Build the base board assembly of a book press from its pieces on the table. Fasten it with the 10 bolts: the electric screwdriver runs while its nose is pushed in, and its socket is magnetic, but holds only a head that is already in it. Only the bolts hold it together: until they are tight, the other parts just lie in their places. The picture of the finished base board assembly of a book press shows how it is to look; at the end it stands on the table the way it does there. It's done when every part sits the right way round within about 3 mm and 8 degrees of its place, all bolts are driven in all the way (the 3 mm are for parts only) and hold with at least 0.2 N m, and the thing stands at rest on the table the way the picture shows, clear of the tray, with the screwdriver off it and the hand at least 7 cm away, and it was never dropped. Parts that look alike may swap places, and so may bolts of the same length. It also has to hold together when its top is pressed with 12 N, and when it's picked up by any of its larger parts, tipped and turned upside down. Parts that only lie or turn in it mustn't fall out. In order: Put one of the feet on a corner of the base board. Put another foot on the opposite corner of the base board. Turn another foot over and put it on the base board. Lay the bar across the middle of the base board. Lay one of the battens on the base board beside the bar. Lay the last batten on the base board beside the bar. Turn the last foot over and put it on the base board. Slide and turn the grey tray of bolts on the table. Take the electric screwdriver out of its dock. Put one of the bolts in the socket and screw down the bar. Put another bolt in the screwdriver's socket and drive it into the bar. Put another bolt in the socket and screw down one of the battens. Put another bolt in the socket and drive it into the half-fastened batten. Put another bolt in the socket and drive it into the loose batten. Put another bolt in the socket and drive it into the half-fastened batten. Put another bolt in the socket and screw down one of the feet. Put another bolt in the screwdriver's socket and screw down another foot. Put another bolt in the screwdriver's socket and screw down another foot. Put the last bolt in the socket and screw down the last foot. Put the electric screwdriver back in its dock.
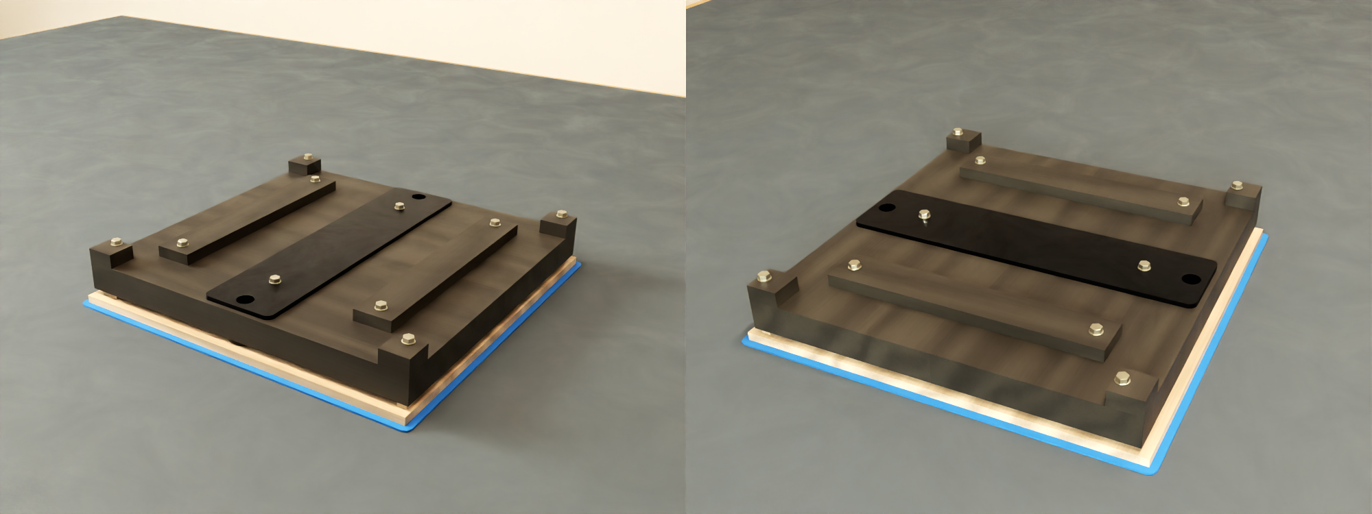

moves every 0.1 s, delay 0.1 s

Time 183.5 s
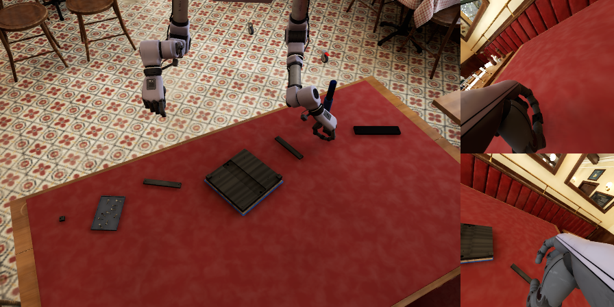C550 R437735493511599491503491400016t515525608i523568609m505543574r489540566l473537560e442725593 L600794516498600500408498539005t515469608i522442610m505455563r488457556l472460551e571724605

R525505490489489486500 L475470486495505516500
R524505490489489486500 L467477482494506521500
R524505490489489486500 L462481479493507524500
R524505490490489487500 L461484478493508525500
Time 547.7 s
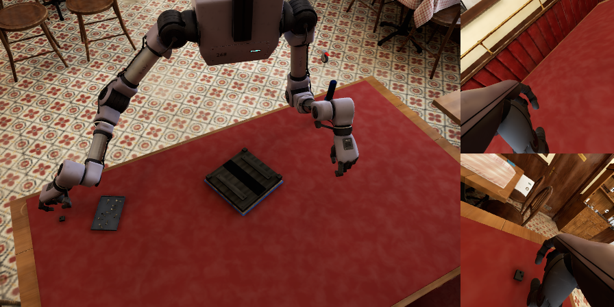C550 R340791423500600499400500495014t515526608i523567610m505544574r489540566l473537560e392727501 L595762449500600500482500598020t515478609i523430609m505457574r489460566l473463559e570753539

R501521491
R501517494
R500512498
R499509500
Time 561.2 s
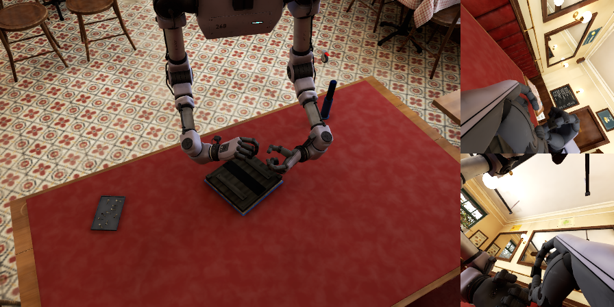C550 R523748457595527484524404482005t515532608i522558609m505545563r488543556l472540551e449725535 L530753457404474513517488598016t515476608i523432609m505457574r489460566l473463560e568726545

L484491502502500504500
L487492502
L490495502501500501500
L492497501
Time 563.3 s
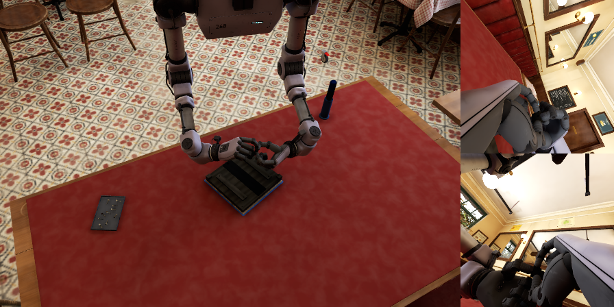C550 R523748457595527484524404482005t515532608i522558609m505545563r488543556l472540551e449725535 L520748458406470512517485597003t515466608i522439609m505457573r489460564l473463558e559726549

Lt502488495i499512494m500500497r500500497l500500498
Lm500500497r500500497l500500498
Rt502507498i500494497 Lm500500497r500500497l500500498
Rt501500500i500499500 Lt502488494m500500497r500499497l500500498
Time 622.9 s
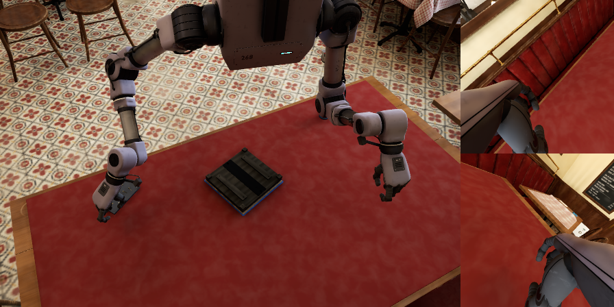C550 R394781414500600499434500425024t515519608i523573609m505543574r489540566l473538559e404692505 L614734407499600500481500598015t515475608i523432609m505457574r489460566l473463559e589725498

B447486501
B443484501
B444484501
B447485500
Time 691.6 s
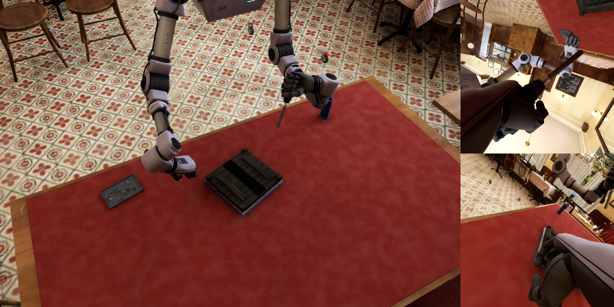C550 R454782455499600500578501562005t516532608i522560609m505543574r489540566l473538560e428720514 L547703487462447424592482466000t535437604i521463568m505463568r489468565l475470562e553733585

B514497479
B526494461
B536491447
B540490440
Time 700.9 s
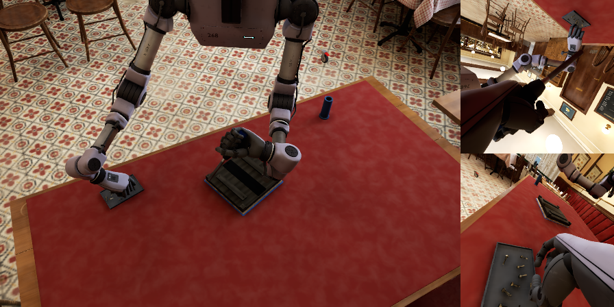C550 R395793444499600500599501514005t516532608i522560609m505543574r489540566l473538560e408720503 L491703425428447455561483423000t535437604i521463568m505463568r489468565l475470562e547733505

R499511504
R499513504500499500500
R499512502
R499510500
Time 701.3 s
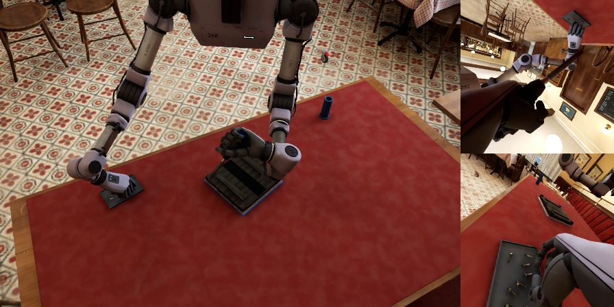C550 R395798445500600500599500514005t516532608i522560609m505543574r489540566l473538560e408720502 L491703425428447455561483423000t535437604i521463568m505463568r489468565l475470562e547733505

R499508500
R500505500
R500504500
R500504500
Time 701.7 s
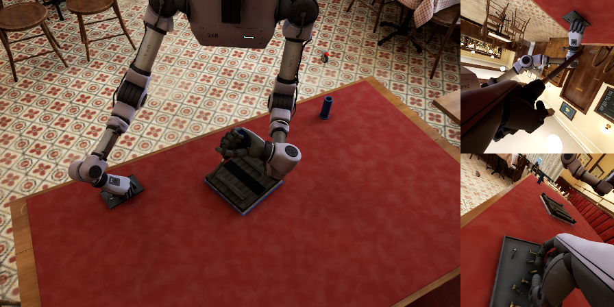C550 R394801445500600500599500514005t516532608i522560609m505543574r489540566l473538560e409719499 L491703425428447455561483423000t535437604i521463568m505463568r489468565l475470562e547733505

R500503500t500504500i500498500
Rt500506500i500495500
hold
Ri500496501
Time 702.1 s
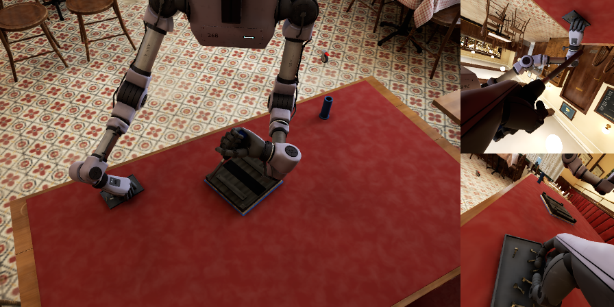C550 R394802446499600500599500514000t516535608i522558609m505543574r489540566l473538560e409718498 L491703424428447455561483423000t535437604i521463568m505463568r489468565l475470562e547733505

Rt500502501i500496501
Ri500496500
Rt500503500i500496500
Rt500504500
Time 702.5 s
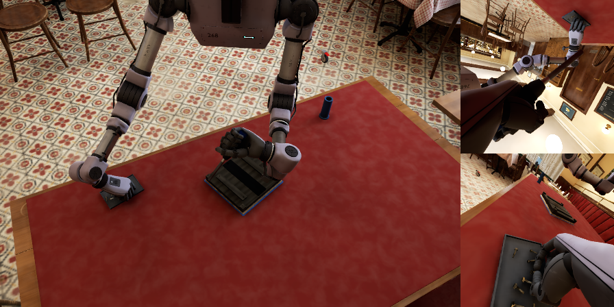C550 R394802445499600500599501514000t516539608i521552609m505543574r489540566l473538560e409718498 L491703424428447455561483423000t535437604i521463568m505463568r489468565l475470562e547733505

Rt500500499i500499499
R501501500t501502498i500497497m500500499r500500499l500500499
Rt501503498i500495497m500500498r500500498l500500498
Rm500500497
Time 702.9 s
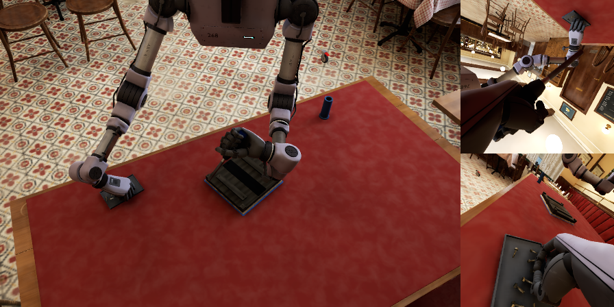C550 R394802446499600500599501514000t515540607i521551609m505543574r489540566l473538560e409718498 L491703424428447455561483423000t535437604i521463568m505463568r489468565l475470562e547733505

R500500500r500500498l500500498
hold
hold
R500500500
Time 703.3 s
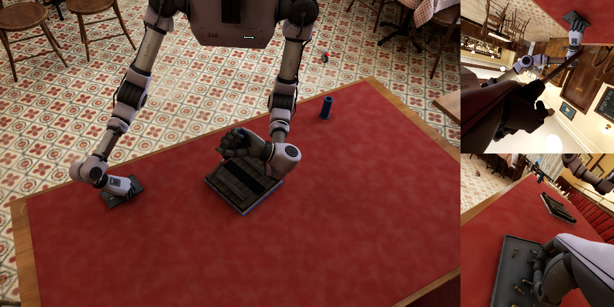C550 R395802446499600500599501514000t515540607i521551609m505543571r489540563l473538557e410718498 L491703425428447455561483423000t535437604i521463568m505463568r489468565l475470562e547733505

R500498500
R500495500
R500491500
R500488500t501504499
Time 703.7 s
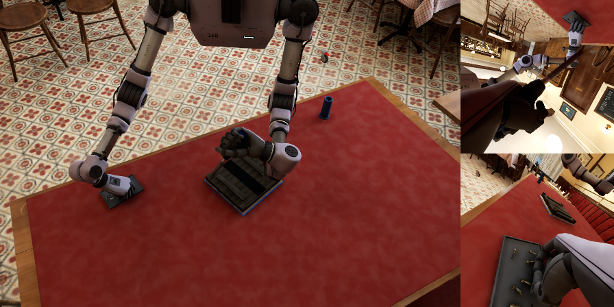C550 R395801446499600500599501515000t515540608i521550609m505543571r489540563l473538557e409719499 L491703425428447455561483423000t535437604i521463568m505463568r489468565l475470562e547733505

R499483500i500497498
R500477499
R505470497502503498500
R512467494506506496500i500496498
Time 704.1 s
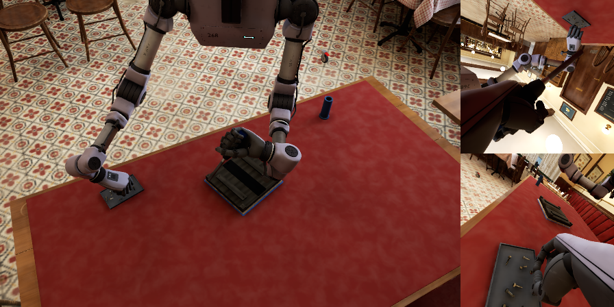C550 R395792445499600500599501514000t515540608i521551609m505543571r489540563l473538557e407721504 L491703425428447455561482423000t535437604i521463568m505463568r489468565l475470562e547733504

R524469487511512493500
R536477482516517489500 Li501493491
R543482479519520486500
R544485478520522486500
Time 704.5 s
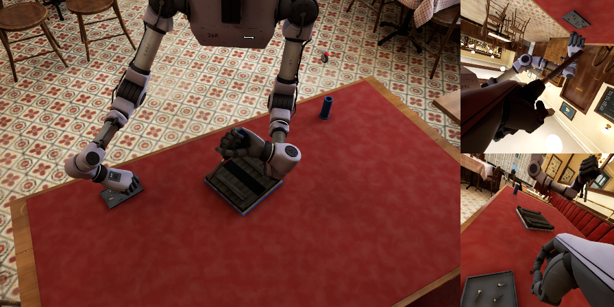C550 R408780440514597518599487492000t515540608i521550610m505543571r489540563l473538557e408720502 L491703424428447455561483423000t535437604i521463568m505463568r489468565l475470562e547733505

R543487479519522487500
R545487479520522486500
R544487480520522486500
R544486479520523486500
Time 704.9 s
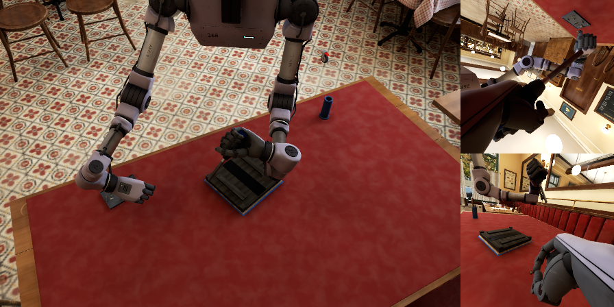C550 R425774433538586535589477460000t515540608i521550610m505543571r489540563l473538557e413718494 L491703425428447455561483423000t535437604i521463568m505463568r489468565l475470562e547733505

R542487481519522487500
R542488482519522487500 Ll498490484
R543488482519522486500
R544487483520523486500
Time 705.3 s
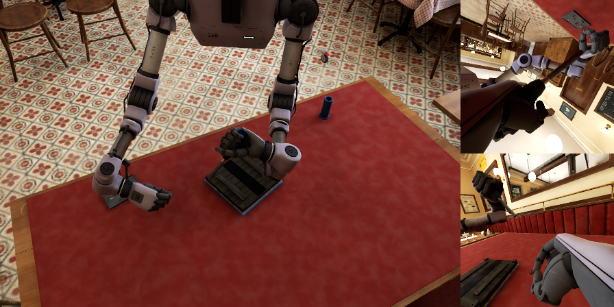C550 R445768424566564540565478427000t515540608i521550610m505543571r489540563l473538557e419721494 L491703425428447455561483423000t535437604i521463568m505463568r489468565l475470562e547733505

R544487483520523487500
R544488483519522487500
R540489484517520488500
R535491486515518489500
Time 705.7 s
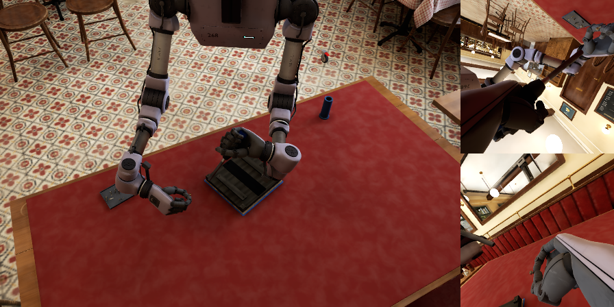C550 R467760415590534527531496405000t515540608i521550610m505543571r489540563l473538557e428727501 L491703425428447455561483423000t535437604i521463568m505463568r489468565l475470562e547733505

R525494491511514492500
R517496495507509495500
R508497497503505498500
R503499499
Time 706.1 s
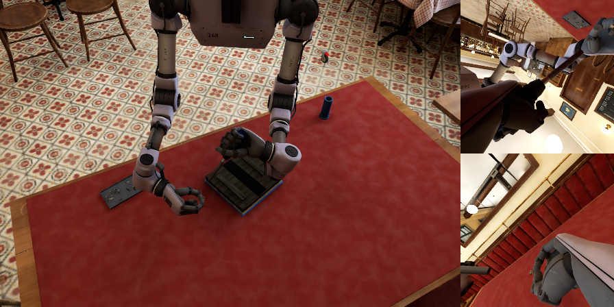C550 R477757411596521516514507401000t515540608i521550610m505543571r489540563l473538557e438731507 L491703425428447455561483423000t535437604i521463568m505463568r489468565l475470562e547733505

hold
R500500500500500500500
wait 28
Ll498490483
hold
hold
hold
hold
hold
hold
Rt502504498
hold
hold
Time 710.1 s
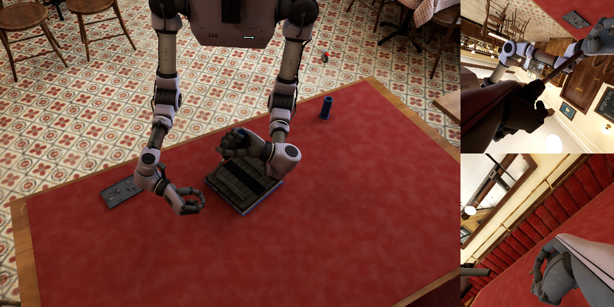C550 R478757411597521514513508401000t515540608i521550610m505543571r489540563l473538557e439731507 L491703425428447455561483423000t535437604i521463568m505463568r489468565l475470562e547733505

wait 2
R501501500500501500500 L499501500500500499500
R504502501498503501500 L497503502498499496500
R505502502497504501500i500497498 L494507504496499493500
L492511507493498490500
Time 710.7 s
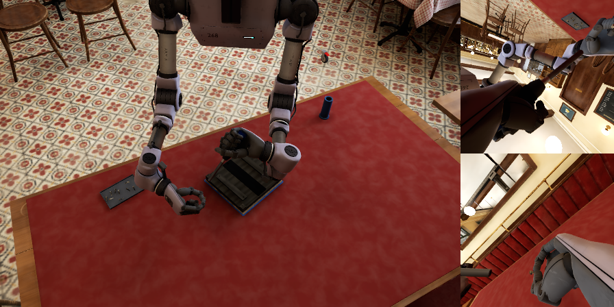C550 R479757411597522512511507401000t515540608i521550610m505543571r489540563l473538557e440732509 L490703425427448455561480424000t535437604i521463568m505463568r489468565l475470562e547733505

R503501501499502500500 L489513508492498487500m500492488
R507501501496506501500 L489512508492498487500
R511501503495508502500 L491511507493498488500
R511498506496506501500 L494509506495499491500
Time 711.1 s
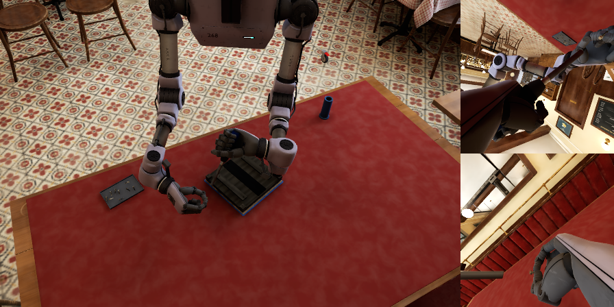C550 R481758411597523506505503400000t515540608i521550610m505543571r489540563l473538557e443733512 L485709428421455458559462429000t535437604i521463568m505463568r489468565l475470562e546734508

R507494506498504500500 L496505503497499494500
R504493505499502500500
R502494504 L499500500
R501497502
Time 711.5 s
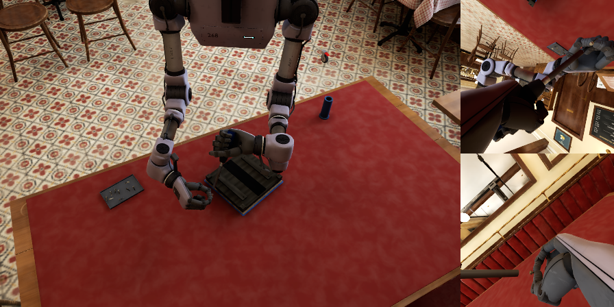C550 R484756413597524498498499400000t515540608i521550610m505543571r489540563l473538557e448735519 L483712430418461459556453432000t535437604i521463568m505463568r489468565l475470562e546734509

R500498500 Ll498490484
hold
hold
R500500500
hold
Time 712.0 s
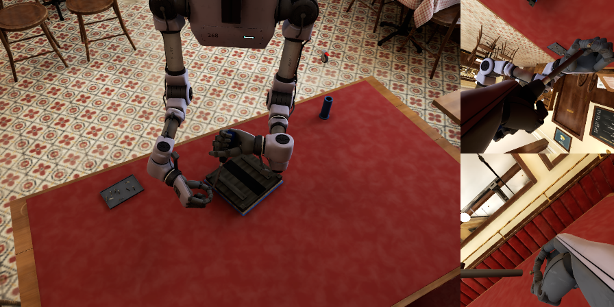C550 R484755414597524498498499400000t515540608i521550610m505543571r489540563l473538557e448735519 L483712430418461459556453432000t535437604i521463568m505463568r489468565l475470562e546734509

hold
hold
hold
hold
hold
hold
hold
hold
Lm500492487
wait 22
Rt501503498
R500497502500500501500
R501493505501500502500 Lr499492486
R501492506501500503500
R501493505501500503500 Li501493490
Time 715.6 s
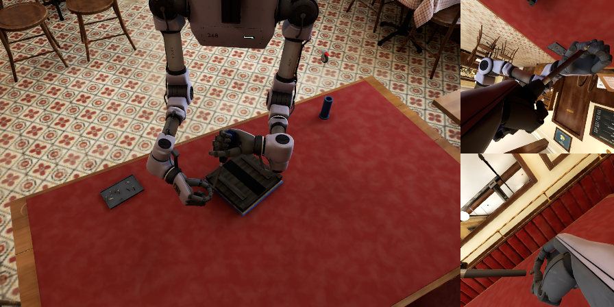C550 R484753415597526498498500400000t515540608i521550609m505543571r489540563l473538557e449735520 L483712430418461459556453432000t535437604i521463568m505463568r489468565l475470562e546734509

R500495503
R500497501
R500499500
R500499500
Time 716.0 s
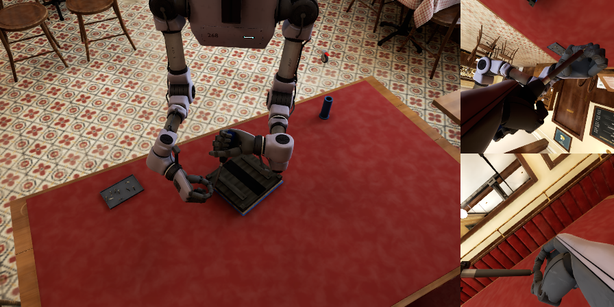C550 R485751416596528498498500400000t515540608i521550609m505543571r489540563l473538557e451735522 L483712430418461459556453432000t535437604i521463568m505463568r489468565l475470562e546734509

R500499500
R501499500
R501500500
hold
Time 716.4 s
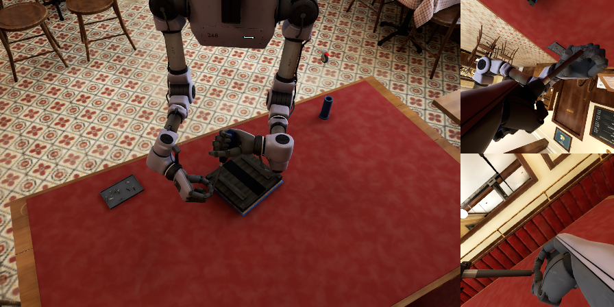C550 R485751416596528499498500400000t515540608i521550609m505543571r489540563l473538557e451735522 L483712430418461459556453432000t535437604i521463568m505463568r489468565l475470562e546734509

R500501501
hold
R499500500
Li501493491
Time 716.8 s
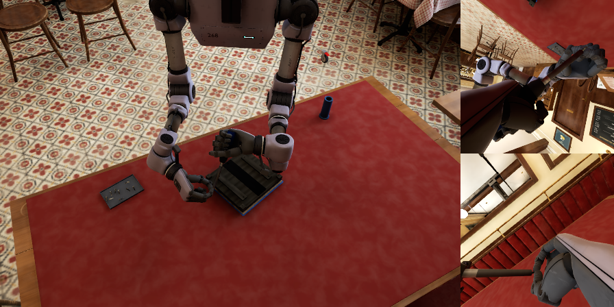C550 R485751417596528499498500400000t515540608i521550609m505543571r489540563l473538557e451735522 L483712430418461459556453432000t535437604i521463568m505463568r489468565l475470562e546734509

R499499500
R500499500
R501499500
hold
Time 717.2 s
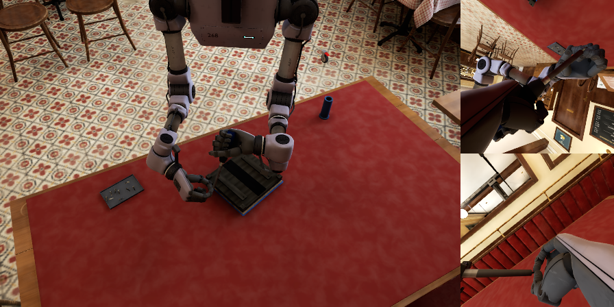C550 R485751417596528499498500400000t515540608i521550609m505543571r489540563l473538557e451735522 L483712430418461459556453432000t535437604i521463568m505463568r489468565l475470562e546734509

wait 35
Lr499493485
hold
hold
hold
hold
hold
hold
hold
hold
hold
hold
hold
hold
Li501492491
hold
hold
hold
Lr499492486
hold
hold
hold
hold
hold
hold
hold
hold
Rt501501499i500499499
Rt500499500i500501500
hold
Rt500499500i500501500
Rt500499500i500501500
Rt500498500i500502500
Rt500494500i500507500m500500501
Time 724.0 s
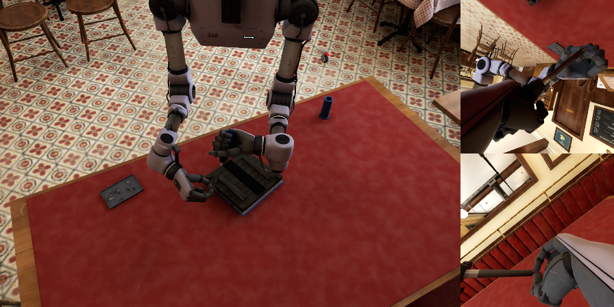C550 R485751417596528499498500400000t515539608i521552609m505543571r489540563l473538557e451735522 L483712430418461459556453432000t535437604i521463568m505463568r489468565l475470562e546734509

Rt501493500i501508500m500500502r500500502l500500502
Rt501496500m500500502
Rm500500502r500500502l500500502
hold
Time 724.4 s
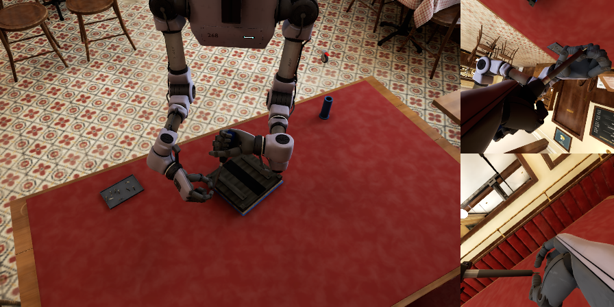C550 R485751417596528499498500400004t515532608i522560609m505543573r489540565l473538558e451735522 L483712430418461459556453432000t535437604i521463568m505463568r489468565l475470562e546734509

Rr500500501 Li501493491
R495500500 L502500500
R489500499 L505501499
R483501499499499501500 L506502500
R481502500497496503500 L507503500501500499500
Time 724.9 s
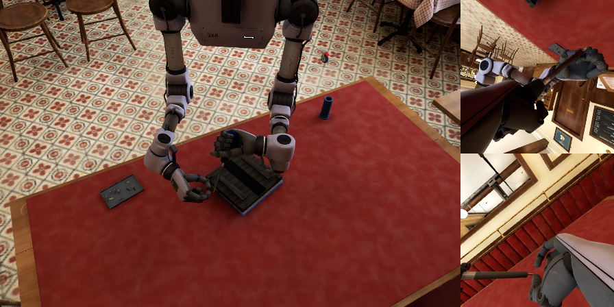C550 R482751416596528499499500400004t515532608i522560609m505543574r489540566l473538559e449735522 L485712430418461459556453432000t535437604i521463568m505463568r489468565l475470562e547734509

R473506504494492507500 L508506502503499499500
R465510507492487511500 L510509503505498498500
R457513511489483515500 L512513505507496497500
R454514512488481517500 L514516506509496496500
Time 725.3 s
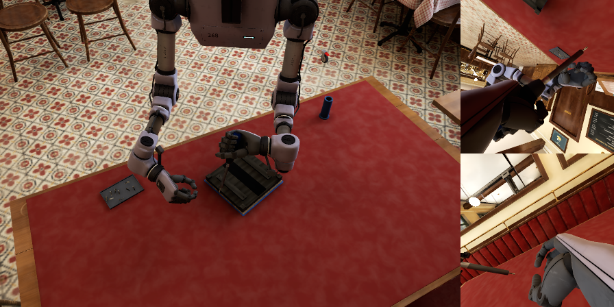C550 R471754418592538507511493401004t515533608i522560609m505543574r489540566l473538559e435734519 L488715431418464456556454431000t535437604i521463568m505463568r489468565l475470562e550735511

R452516513487480517500 L517520507511495496500
R453515513487480517500 L519522508512494495500m500492488
R453515514487480517500 L521524509513494495500
R454516514487480517500 L522523508513494495500
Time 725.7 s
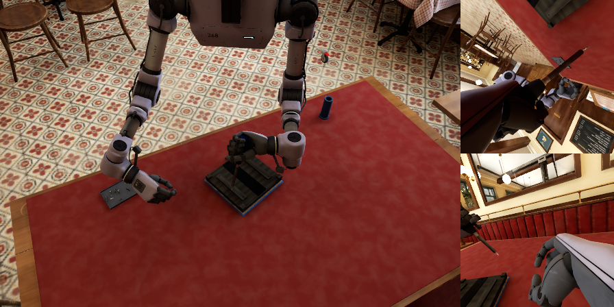C550 R450761425575563522542481411004t515533608i522560609m505543574r489540566l473538559e418729514 L495724433419477446559462429000t535437604i521463568m505463568r489468565l475470562e558736519

R454516513487480518500 L521523508513494495500
R455516514487480518500 L521522508513494495500
R455517515488480517500 L520522508513495495500
R454517515488480518500 L519521507513495495500
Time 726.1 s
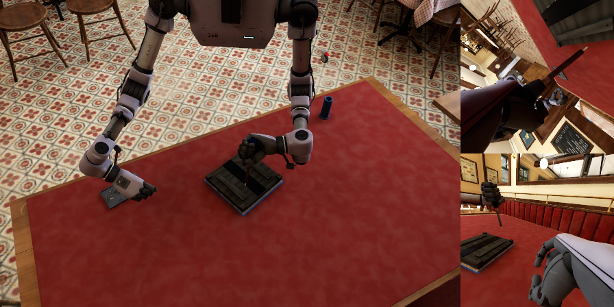C550 R426770432544586525574481435004t515533608i522560609m505543574r489540566l473538559e409724509 L506736437424496435564473428000t535437604i521463568m505463568r489468565l475470562e567736526

R453516515487480518500 L516519505511495495500
R452517516487480518500 L513517504508496496500
R454518516487480518500 L508515503506497497500
R454519515487480518500 L505514502
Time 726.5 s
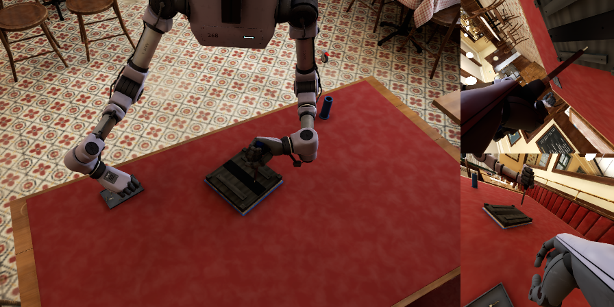C550 R404778438514598516593493463004t515533608i522560609m505543574r489540566l473538559e404721509 L513745439429510431567480428000t535437604i521463568m505463568r489468565l475470562e574735531

R461522513489483515500 L503513501502499499500
R472526509492488511500 L501513500
R486525505496493506500 L500511500
R496521502 L500509500
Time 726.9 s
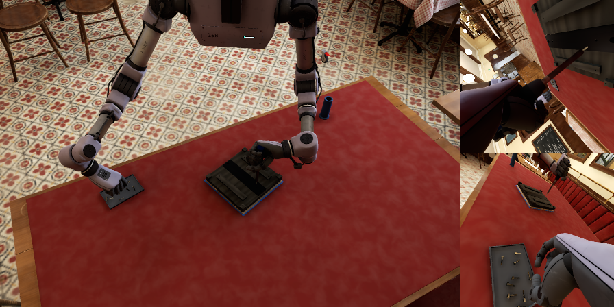C550 R388788443492600502598508484004t515533608i522560609m505543574r489540566l473538559e401720512 L514751439430513430567481429000t535437604i521463568m505463568r489468565l475470562e574734532

R500511499
R500503499 L500501500
hold
hold
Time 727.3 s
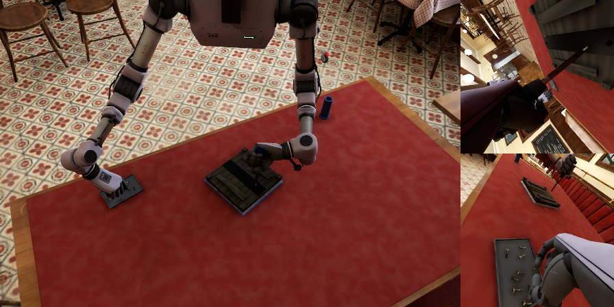C550 R388792443491600502599509486004t515533608i522560609m505543574r489540566l473538559e403721510 L514753439430513430568481429000t535437604i521463568m505463568r489468565l475470562e574735532

hold
hold
R500500500
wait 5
Lm500492487
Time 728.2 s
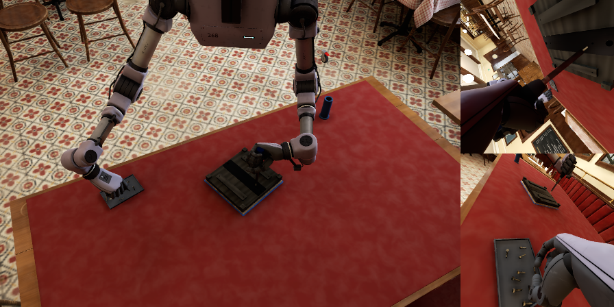C550 R388792443491600502599509485004t515533608i522560609m505543574r489540566l473538559e403721510 L514753439430513430567481429000t535437604i521463568m505463568r489468565l475470562e574735532

hold
hold
hold
Li501493490
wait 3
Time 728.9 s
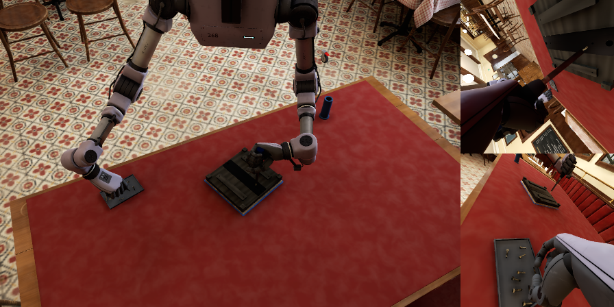C550 R388792443491600502599509485004t515533608i522560609m505543574r489540566l473538559e403721510 L514753439430513430567481429000t535437604i521463568m505463568r489468565l475470562e574735532

hold
hold
hold
hold
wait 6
